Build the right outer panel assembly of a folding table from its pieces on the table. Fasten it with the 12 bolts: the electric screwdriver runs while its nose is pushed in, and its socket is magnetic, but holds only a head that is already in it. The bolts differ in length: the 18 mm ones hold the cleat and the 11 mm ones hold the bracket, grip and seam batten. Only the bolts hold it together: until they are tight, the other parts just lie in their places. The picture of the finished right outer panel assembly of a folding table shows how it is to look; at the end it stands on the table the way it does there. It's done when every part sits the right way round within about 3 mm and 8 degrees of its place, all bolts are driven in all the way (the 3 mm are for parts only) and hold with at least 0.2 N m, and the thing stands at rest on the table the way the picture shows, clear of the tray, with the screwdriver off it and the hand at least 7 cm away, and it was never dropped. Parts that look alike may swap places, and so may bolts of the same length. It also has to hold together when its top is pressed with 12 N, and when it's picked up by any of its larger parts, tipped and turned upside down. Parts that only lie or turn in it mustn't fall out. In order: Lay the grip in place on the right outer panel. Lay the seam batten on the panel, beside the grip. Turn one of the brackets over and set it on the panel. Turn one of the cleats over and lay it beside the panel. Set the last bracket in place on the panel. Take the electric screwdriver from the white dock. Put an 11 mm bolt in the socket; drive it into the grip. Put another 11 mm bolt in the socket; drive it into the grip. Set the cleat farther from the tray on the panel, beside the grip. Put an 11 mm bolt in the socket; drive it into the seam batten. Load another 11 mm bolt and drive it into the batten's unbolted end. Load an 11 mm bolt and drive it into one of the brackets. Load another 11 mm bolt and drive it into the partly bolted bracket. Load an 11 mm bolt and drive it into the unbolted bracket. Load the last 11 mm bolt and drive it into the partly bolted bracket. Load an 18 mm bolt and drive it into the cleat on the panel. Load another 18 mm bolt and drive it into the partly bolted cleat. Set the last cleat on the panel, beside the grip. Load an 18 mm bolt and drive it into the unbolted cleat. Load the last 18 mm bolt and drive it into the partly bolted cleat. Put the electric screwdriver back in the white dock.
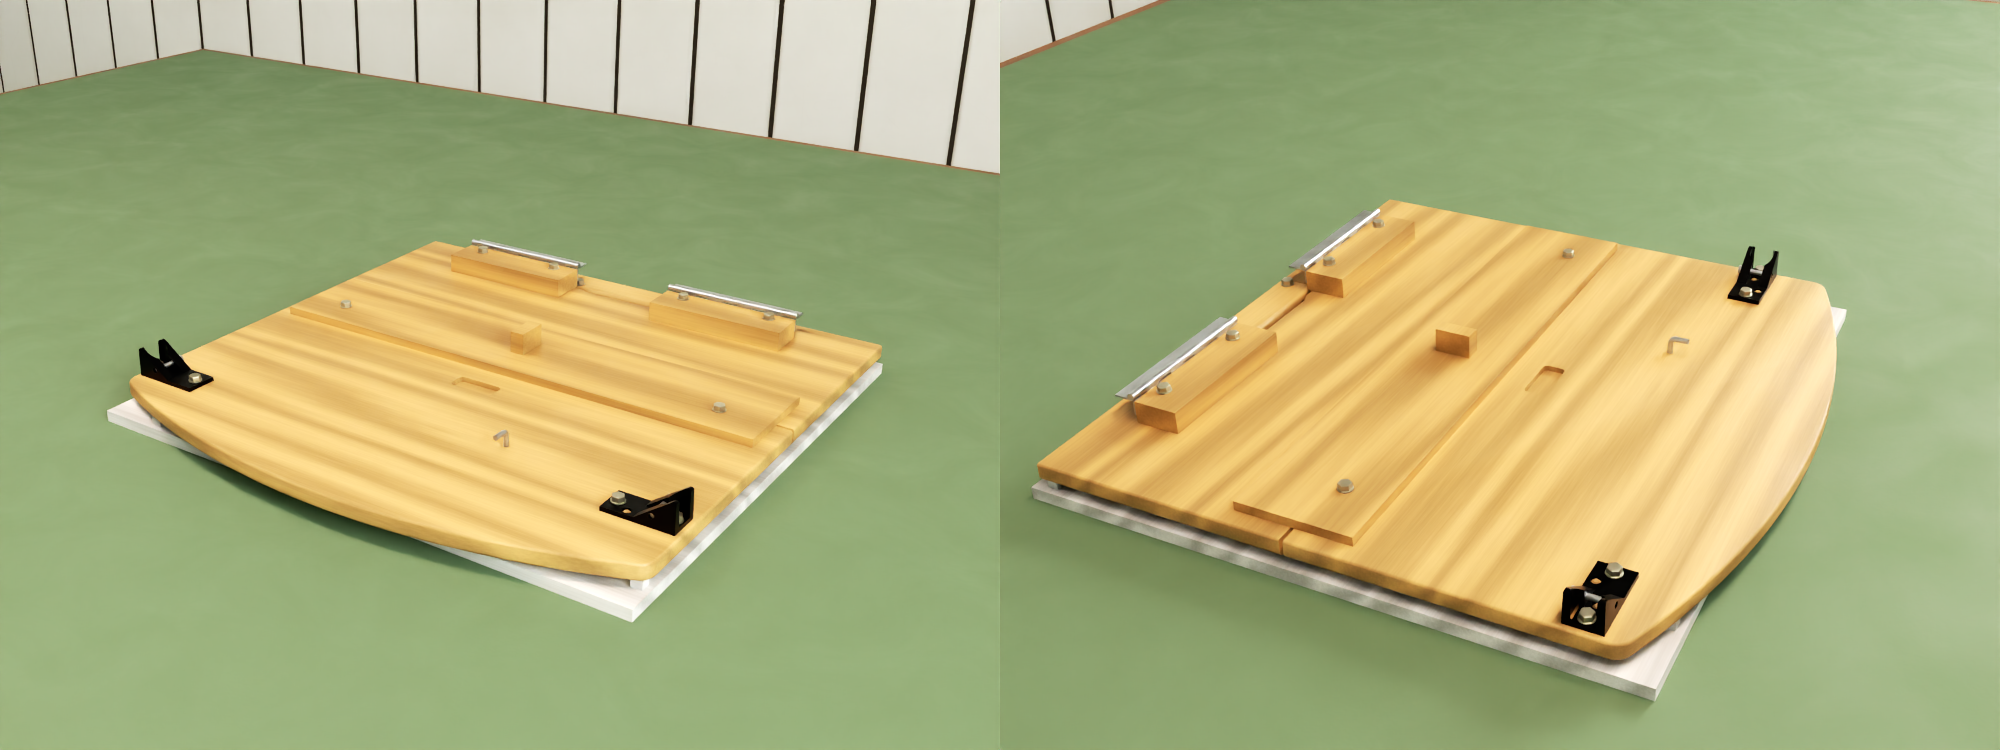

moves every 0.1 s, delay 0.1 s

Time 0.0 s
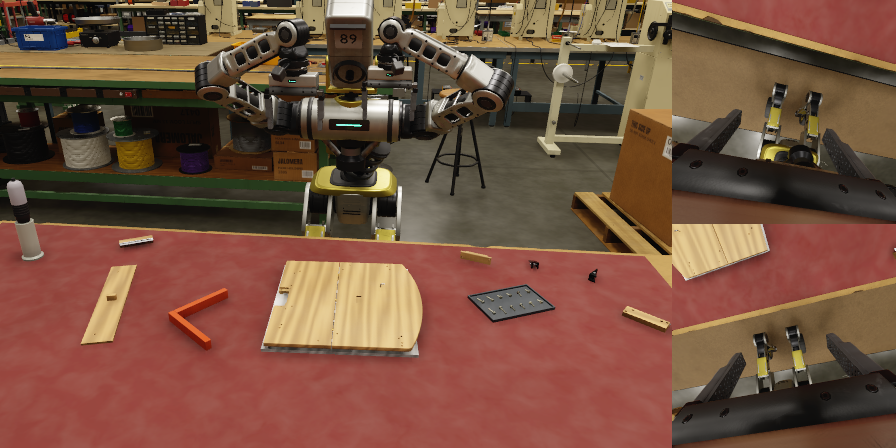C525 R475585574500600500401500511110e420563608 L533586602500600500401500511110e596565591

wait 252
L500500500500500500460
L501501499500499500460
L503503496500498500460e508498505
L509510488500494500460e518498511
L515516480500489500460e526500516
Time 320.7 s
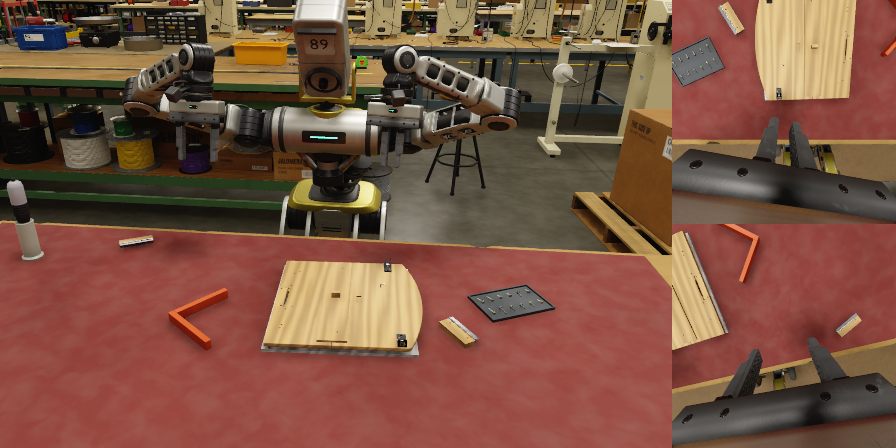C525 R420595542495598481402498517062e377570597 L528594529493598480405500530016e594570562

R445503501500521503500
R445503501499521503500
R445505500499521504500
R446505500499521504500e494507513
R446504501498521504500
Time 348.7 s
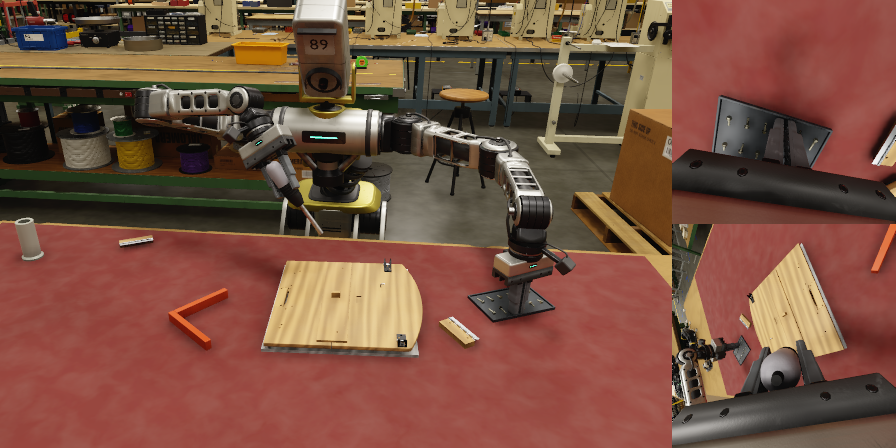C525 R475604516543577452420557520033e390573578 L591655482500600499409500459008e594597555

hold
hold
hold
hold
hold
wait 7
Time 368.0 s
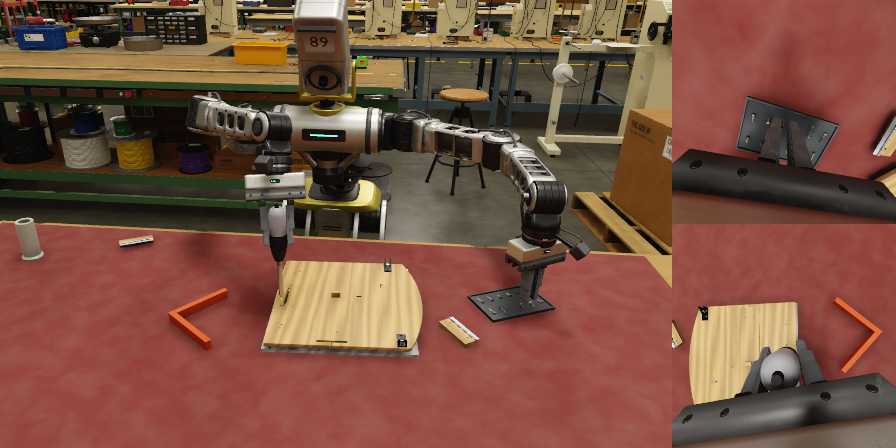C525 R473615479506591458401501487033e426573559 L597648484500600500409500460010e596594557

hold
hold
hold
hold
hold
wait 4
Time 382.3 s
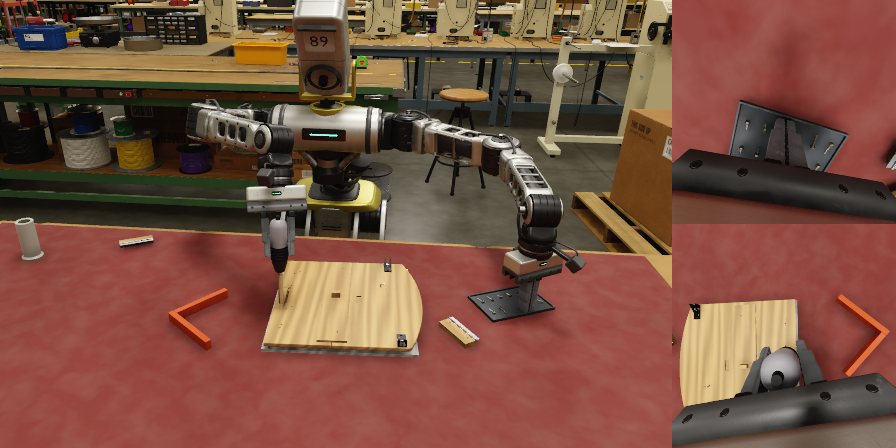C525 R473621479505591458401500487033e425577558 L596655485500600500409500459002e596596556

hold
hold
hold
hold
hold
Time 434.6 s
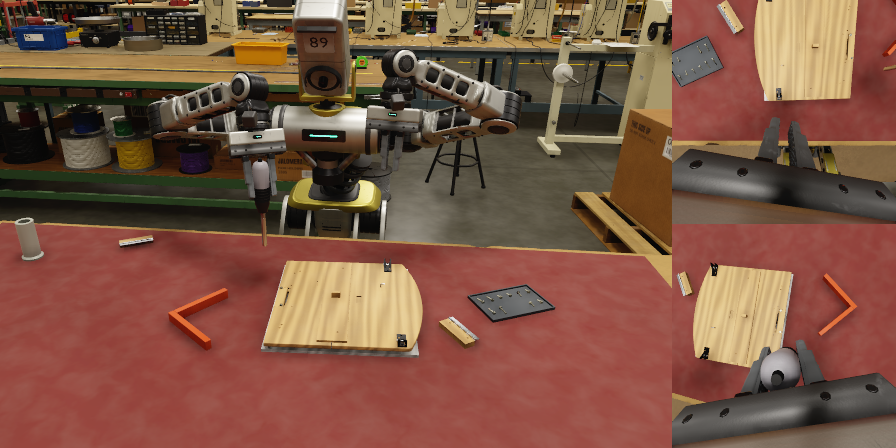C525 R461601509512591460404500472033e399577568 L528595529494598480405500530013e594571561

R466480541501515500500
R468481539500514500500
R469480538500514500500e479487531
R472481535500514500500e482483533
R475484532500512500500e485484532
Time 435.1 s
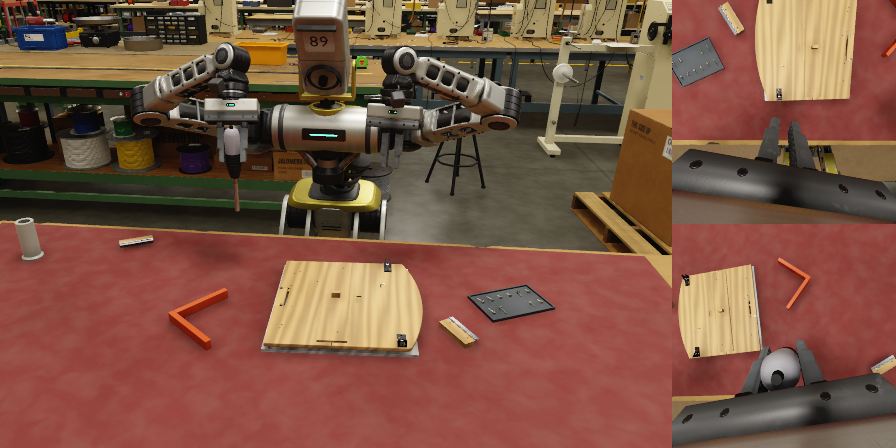C525 R443590530500591458400500499033e385571583 L528594529494598480405500530013e594570562

R482489523500509500500e489488525
R490494512
R497497504
hold
R500499500
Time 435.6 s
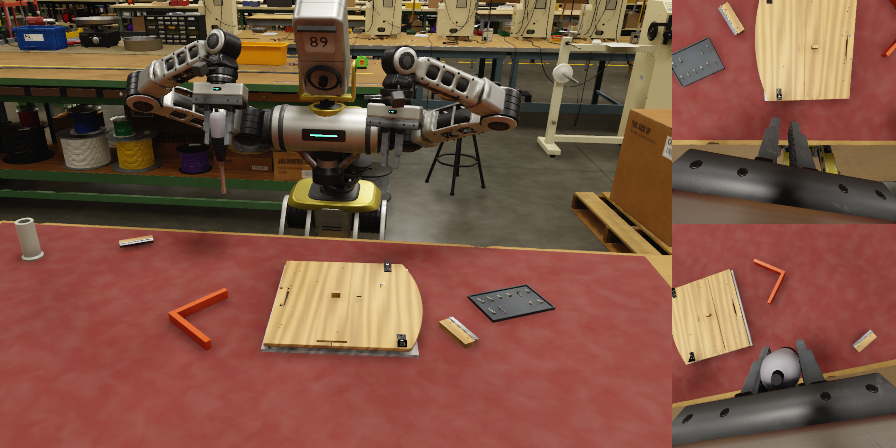C525 R435585540495591458401500512033e380567593 L528594529494598480405500530013e594570562

R500499500500501500500
hold
hold
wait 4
B497500497
R496499503500501500500 L496500499500501500500 B488500485
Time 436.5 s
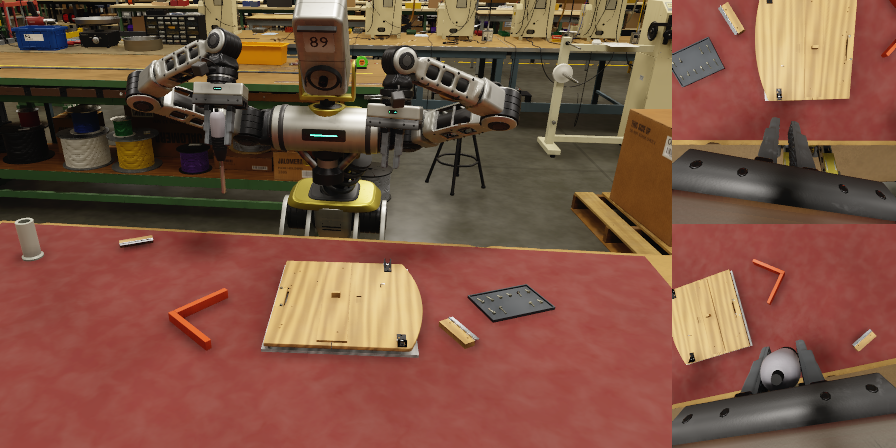C525 R435585540494591458401500513033e380566593 L528594529494598480405500530013e594570562

R488499509500503500500 L487499498500503500500 B473501467
R480498516499505500500 L477499497499506500500 B460502450
R479498519499506500500 L474499498499507500500 B453502442
R484499515500506500500 L479499499500505500500 B453502442
B459502450
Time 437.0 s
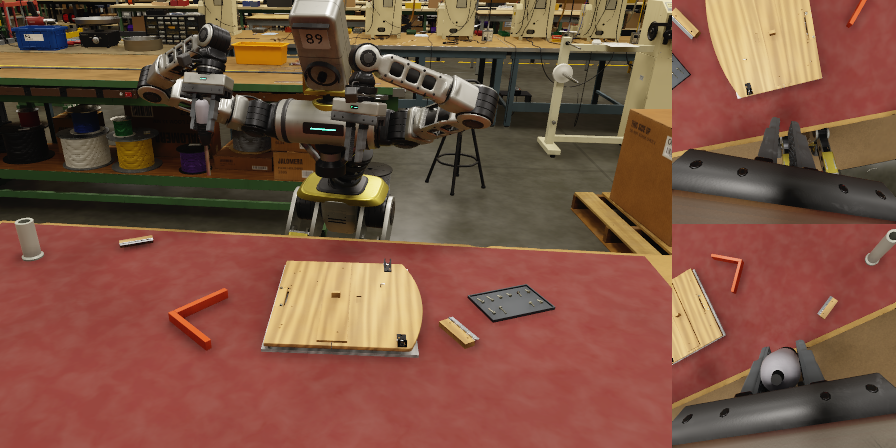C525 R417585574485590460407500536033e376569629 L506594542489598482415500552013e580568561

R504499497500499500500 L505501499500499500500 B472501465
R513499486500496500500 L518501497500496500500e516501506 B488501483
R515500480501494500500 L523501497500494500500 B499500488
R511501485 L516501498 B504500478
R499500501500500500500 L499500500500501500500 B504500460
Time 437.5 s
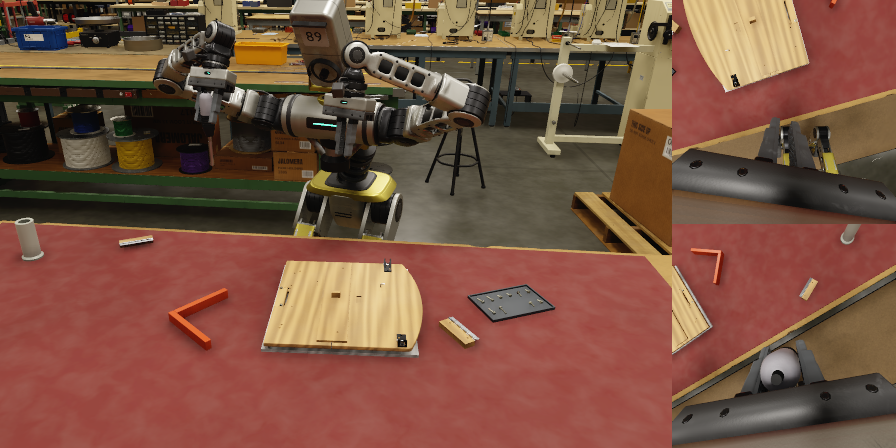C525 R417585588482591462409500541033e379568654 L503594550488598483418500557013e576568565

R489499514499504500500 L484500501500504500500 B504500445
R487498519499506500500 L478500503500505500500 B504500437
R490499517500505500500e498501516 L481499504500505500500 B504500435
R495499510 L490500502 B503499439
R500499501 L499500500 B503499448
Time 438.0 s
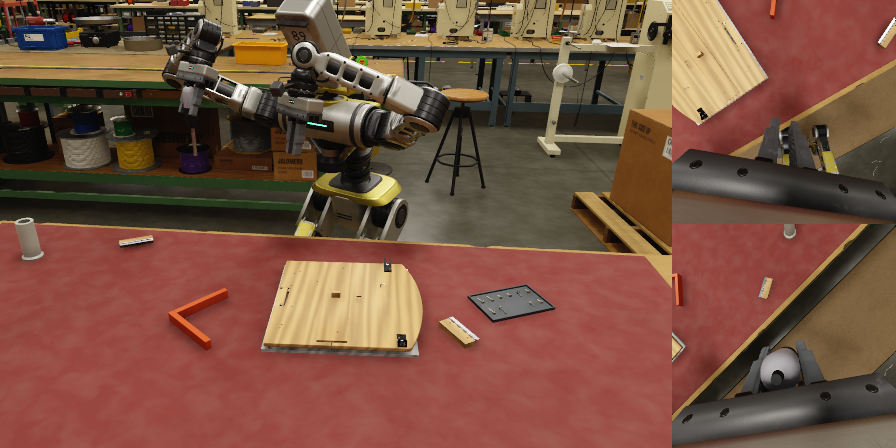C525 R399585613472590468424500565033e379569681 L472594552484598487437500578013e550568550

R504499492500498500500 L508500497500498500500 B502500463
R508499482500496500500 L518500493500495500500 B501500481
R510499477500494500500 L524500492500494501500 B505500489
R507499483500495500500 L517500495500496501500 B516500480
R500500498500499500500 L500500499500499500500 B530499462
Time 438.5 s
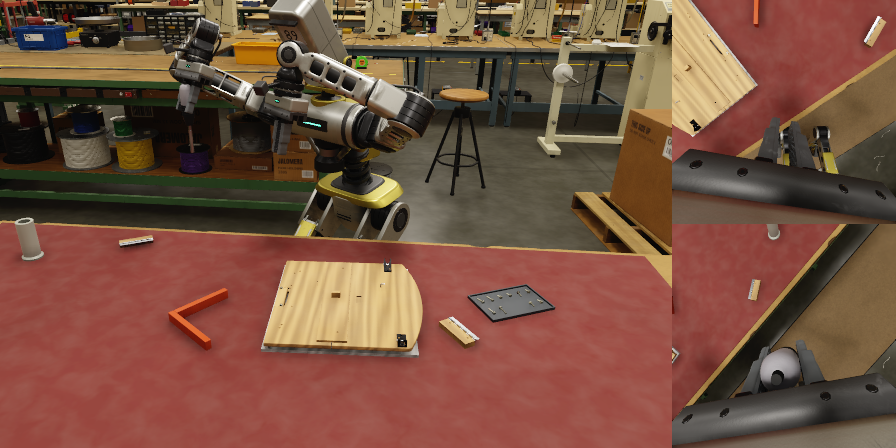C525 R396585616471590469427500568033e382568690 L466594552482598487440500580013e540569543

R493500512500504500500 L485501503500503499500 B540498449
R493500518500505500500 L482501506500505499500 B542498446
R498499511500503500500 L490500505 B536499454
R502498499500500500500 L502499500500500500500 B523499470
R504499486500496500500 L514499494500496500500e514500499
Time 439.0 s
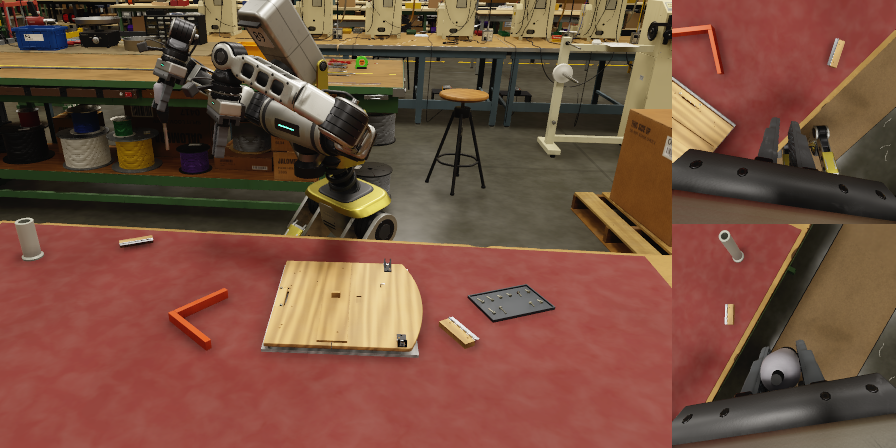C525 R375585625465590476443500582033e376569698 L430594548481598491458500591013e503568525

R505499479500494500500 L522499490500494501500
R505498480500494501500 L520499491500495501500
R503498487 L512500493500497500500
R501500495500499500500
hold
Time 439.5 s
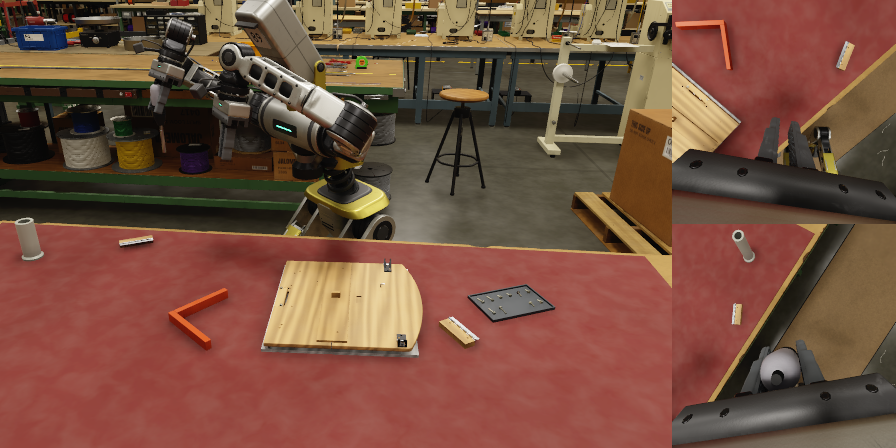C525 R377585617466590474438499578033e374567693 L437594544481598490452500588013e507570523

L500500500
hold
L500500500500499500500
R500499500
L500500500500500500500
hold
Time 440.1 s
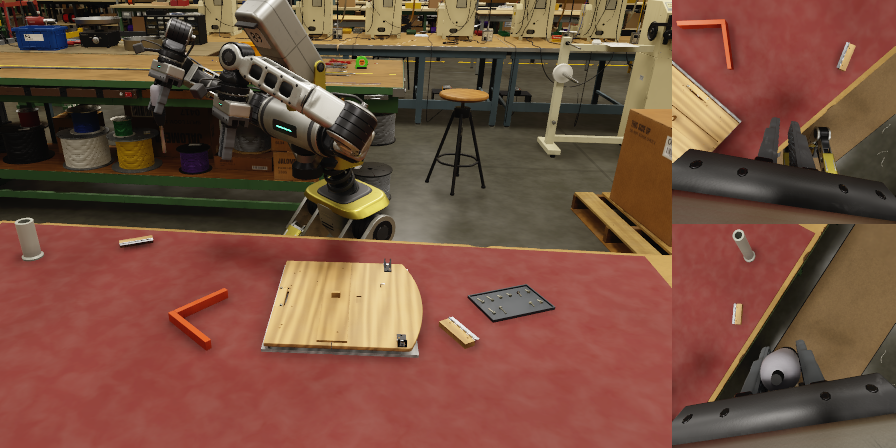C525 R377585617466590474438500578033e374567692 L437594544482598490452500588013e507570523

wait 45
L500500500500500500540
L499500500500500500540
L498501500500499500540
L489508503502493500540
L478517507504485499540
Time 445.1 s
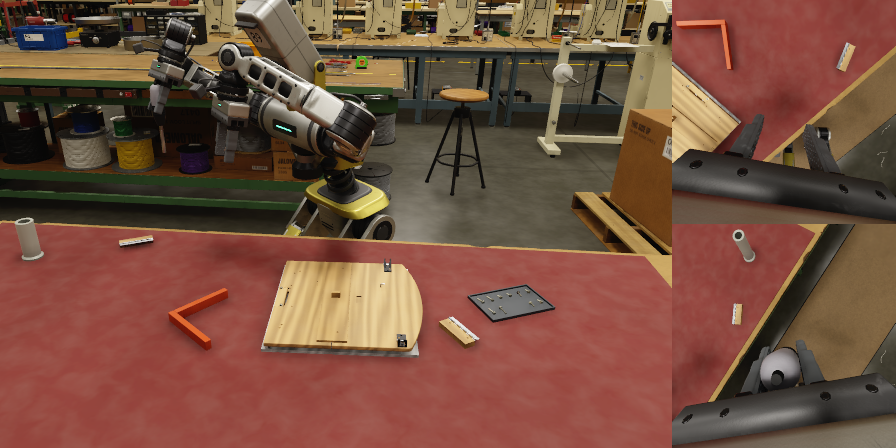C525 R377585617466590474438500578033e374567692 L436594544482598490450500587068e507569523

L468525509505479499513
L462528510505475499500
L458531510506473499500
L456532511506471499500
L456532511505471499500
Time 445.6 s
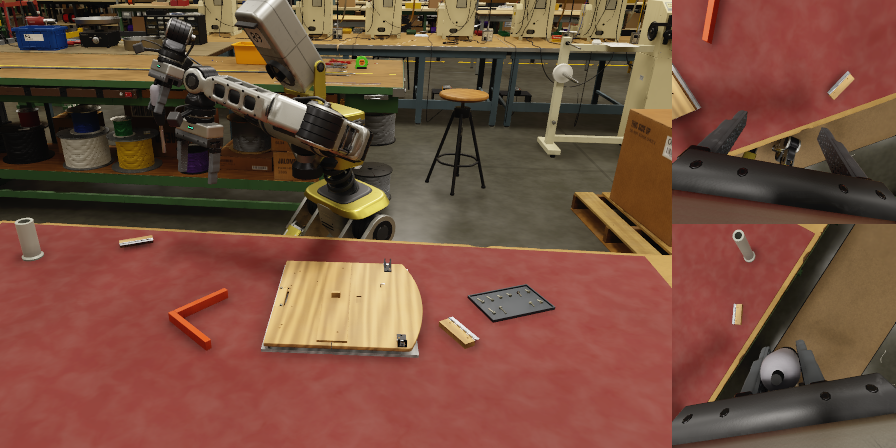C525 R377585617466590474438499578033e374567692 L417609549488599493418494558096e491571525

L457531510504472498500e460506517
L458531510504472498500
L458532510504472499500
L456533510504472499500
L454534510503471498500
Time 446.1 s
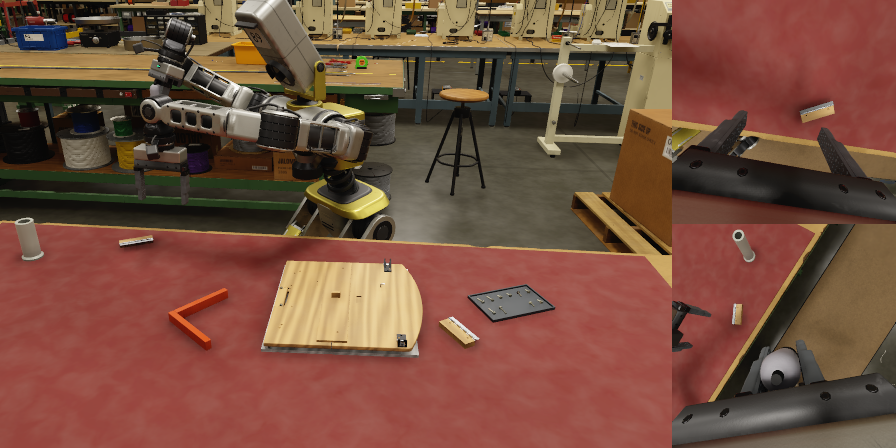C525 R377585617466590474438499578033e374567692 L394626554495600497400495508096e468575534

L456532510502472497500
L462531509502475498500
L472528507501481499500
L483526504501488500500
L492518502500494500500
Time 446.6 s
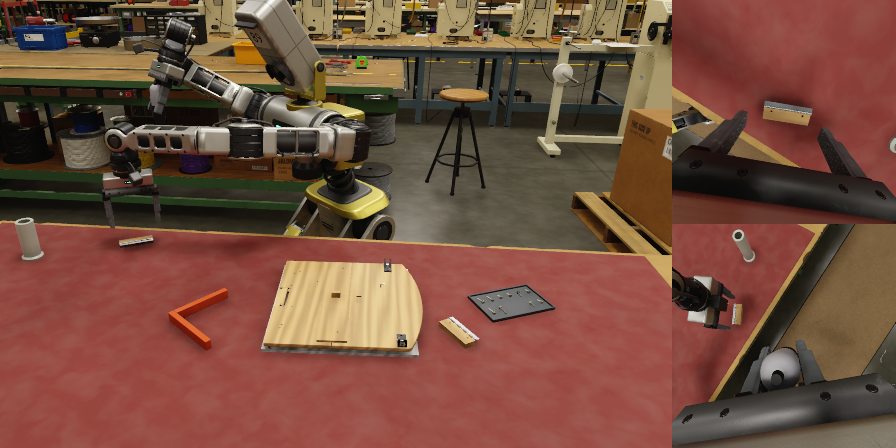C525 R376585617466590474438499578033e374567692 L374643558501600500406500465096e447587553

L497508500
L499502500
hold
L500500499
hold
hold
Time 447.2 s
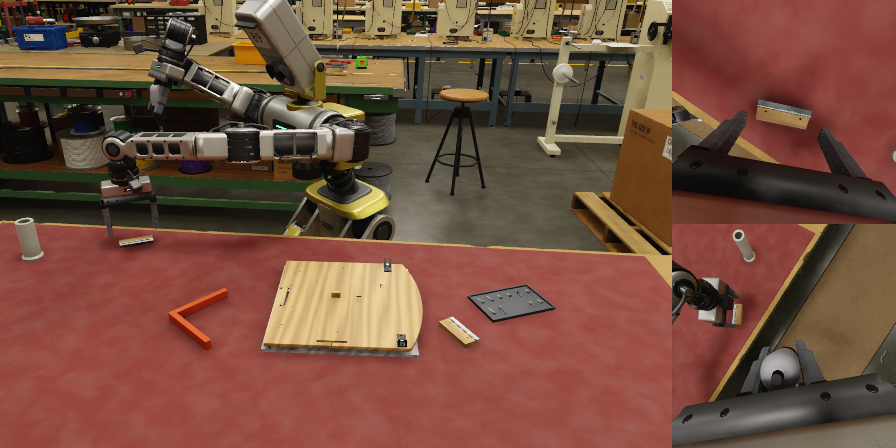C525 R377585617466590474438500578033e374567692 L373646558500600499408500462096e445590556

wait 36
L500501500
L500503500
L500507500501500500500
L501512501
L501515501
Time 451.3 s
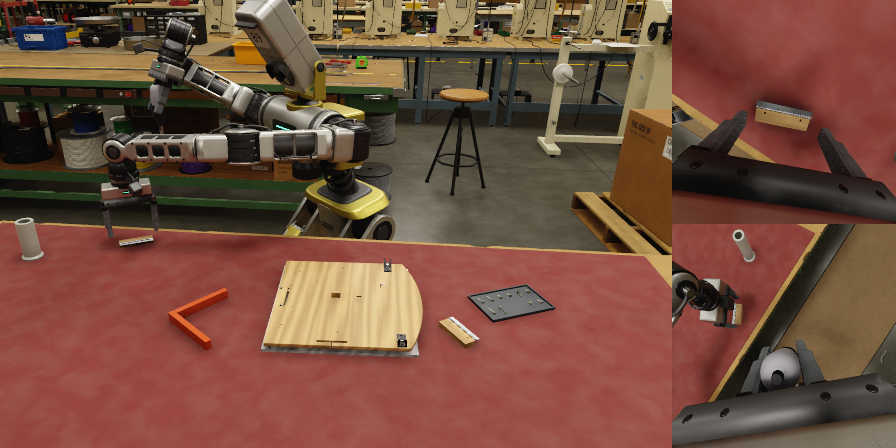C525 R377585617466590474438500578033e374567692 L373648558500600500408500462096e445591556

L501515501
L500512500
L500507500
L500503500
hold
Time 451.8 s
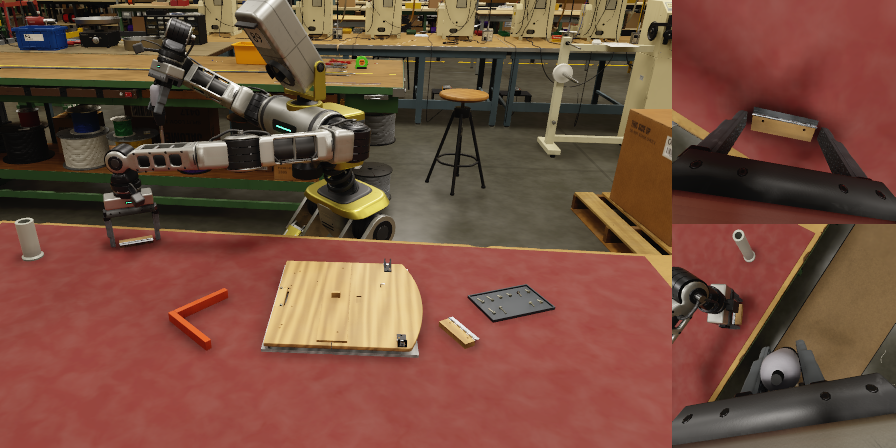C525 R377585617466590474438500578033e374567692 L373654559500600500408501462096e445594555

L500500500500500500497
L500500501500500500496
L500500501500500500508
L500500500
hold
L500500500500500500497
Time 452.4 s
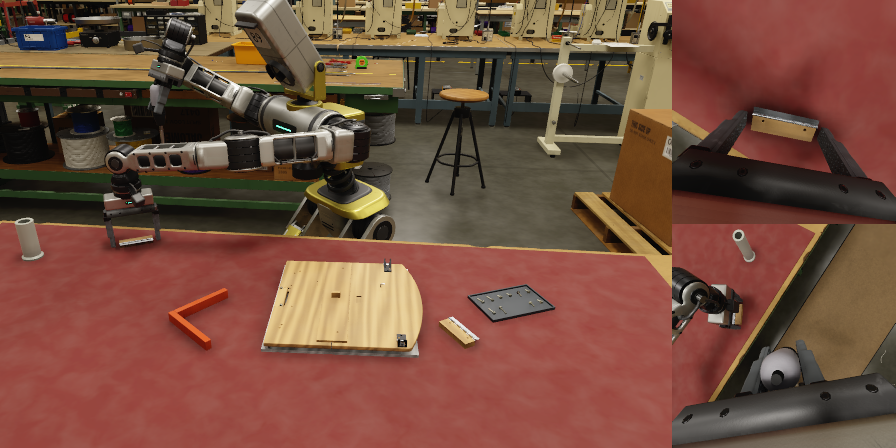C525 R377585617466590474438500578033e374567692 L373654559500600500408501462094e445594555

hold
L500500500500500500497
hold
L500500500500500500497
hold
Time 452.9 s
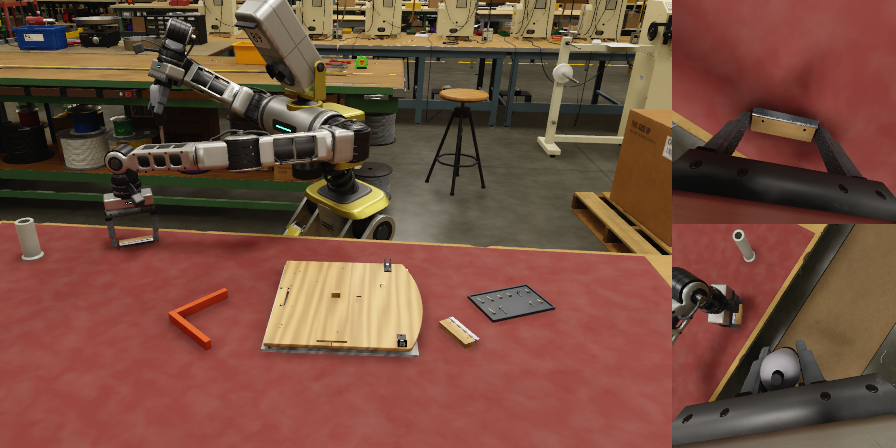C525 R377585617466590474438500578033e374567692 L373655559500600500408501462088e445594555

L500500500500500500497
hold
L500500500500500500497
hold
L500500500500500500497
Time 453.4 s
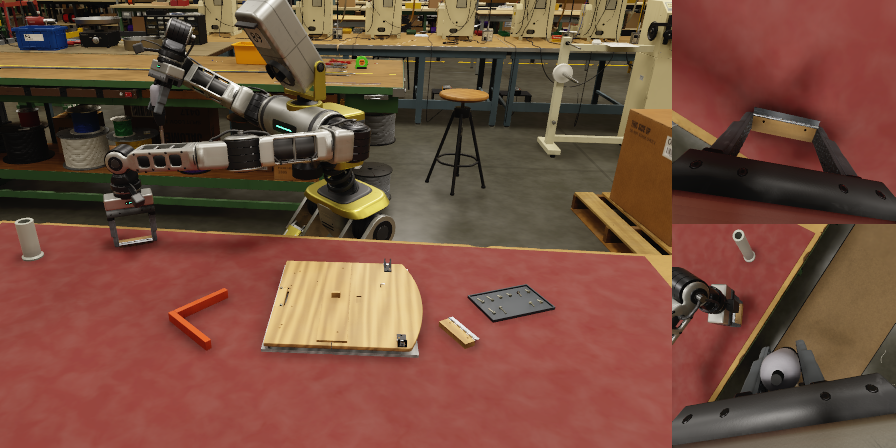C525 R377585617466590474438500578033e374567692 L373655559500600500408501462079e445594555

hold
hold
L500500500500500500496
L500500500500500500508
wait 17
L500499500500500500490
hold
L500497500
L501490500
L501480500
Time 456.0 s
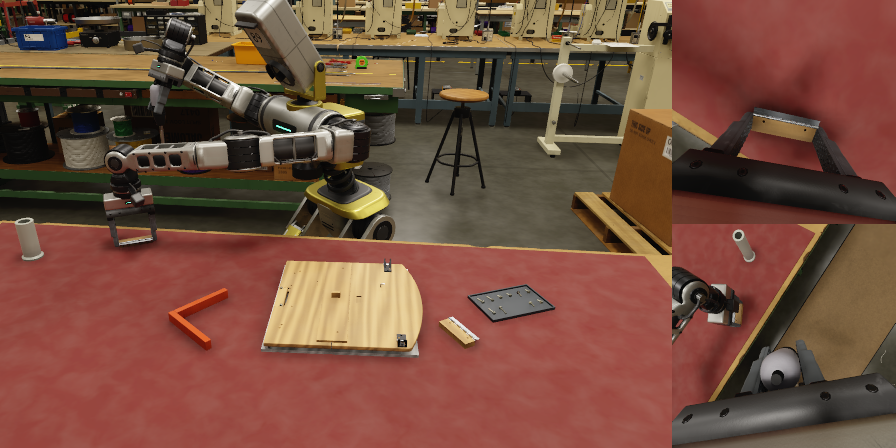C525 R377585617466590474438500578033e374567692 L373654559501600500408501462079e445594556

L503471498500497500500
L506466495500494500500
L514470488500484500500
L525480479500471500500
L533491470500460500500
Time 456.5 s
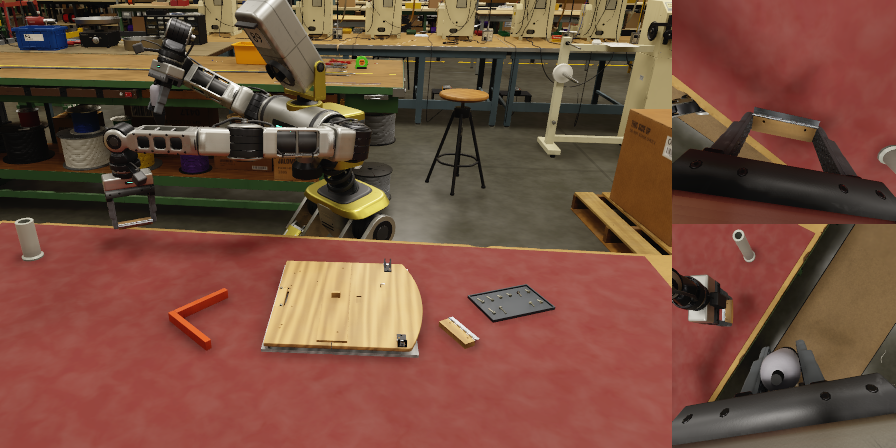C525 R376585617466590474438500578033e374567692 L376640556500600500413500451079e448586552

L537498466501455500500e537488462
L539500465501452499500
L540500466500451499500
L540500466500451499500
L540500466500452500500
